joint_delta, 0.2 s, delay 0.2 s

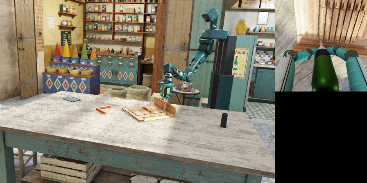R joints -31 40 78 28 -89 135, 520 322 137, 4 -2 -100, -14 -99 1, 23, tips 0 -18 151, 18 11 151, -17 10 151. Torso joints 641. Base. Camera 1077 2058 605, -18 -96 -23, -98 17 5

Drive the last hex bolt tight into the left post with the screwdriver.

R500497488499510494485t502522488i463485474m535492479 B500500500
